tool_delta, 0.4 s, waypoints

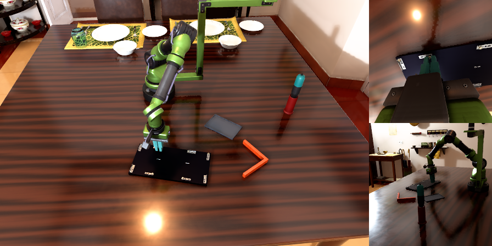R -107 832 703, 1 99 10, 99 0 -17, 6. Camera 865, 0 70 71, 100 0 0

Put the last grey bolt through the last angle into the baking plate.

R499501503500499500498
